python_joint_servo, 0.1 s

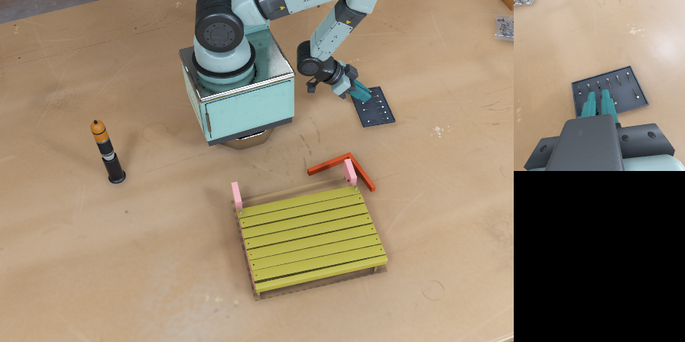R joints -73 66 12 142 10 -76 -8, 58 361 42, 20 70 -68, 96 -28 0, 12. Camera 1105 -281 1219, -60 17 -78, 33 94 -5
arm.servo_j([-1.273, 1.161, 0.213, 2.474, 0.183, -1.325, -0.140])
arm.gripper.move(0.012)

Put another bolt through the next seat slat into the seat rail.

arm.servo_j([-1.282, 1.218, 0.202, 2.463, 0.172, -1.415, -0.131])
